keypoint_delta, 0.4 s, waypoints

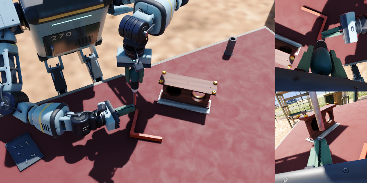R -23 868 689, 89 11 45, 45 1 -89, 2. L -8 697 687, 1 100 -1, -100 1 6, 34. Base. Camera 1727, 0 74 67, 100 0 0

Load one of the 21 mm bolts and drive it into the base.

R502500501502499496498499504 L500499500534500498466501502 B500500500
